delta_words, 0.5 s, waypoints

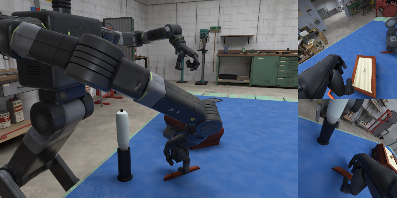R 81 379 624, 1 100 -2, -48 2 88, 19, tips 17 23 106, 17 71 108, 6 43 74, -10 41 66, -21 40 59. L 170 122 1021, -14 96 -22, -86 0 52, 21, tips 17 -22 106, 17 -72 107, 6 -44 74, -10 -40 66, -21 -39 60. Base. Camera 401, 0 24 97, 100 1 0

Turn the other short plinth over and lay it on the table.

R left 4 down 30 away 2 ccw 1 close 1t500501500i500500500m500500500r500500500l500500500 L away 1 tipaway 0 open 1t500500499i500500500m500500500r500500499l500500500 B500500500
